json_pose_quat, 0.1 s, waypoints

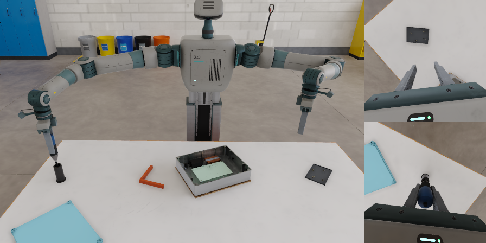R 519 -753 190, 0 0 -100, -96 -27 0, 37. L 436 440 259, 0 0 -100, 91 -42 0, 60. Base. Camera 1604 -110 896, -89 -2 -46, -2 100 -1
{"right": {"position": [0.519, -0.753, 0.190], "rotation": [0.001, 0.796, -0.605, -0.002], "gripper": 0.037}, "left": {"position": [0.436, 0.440, 0.259], "rotation": [0.000, 0.842, 0.540, -0.001], "gripper": 0.060}, "base": [0.000, 0.000, 0.000]}

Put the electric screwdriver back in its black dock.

{"right": {"position": [0.519, -0.752, 0.160], "rotation": [0.005, 0.797, -0.603, -0.002], "gripper": 0.000}, "left": {"position": [0.435, 0.441, 0.259], "rotation": [0.004, 0.841, 0.541, -0.004]}}
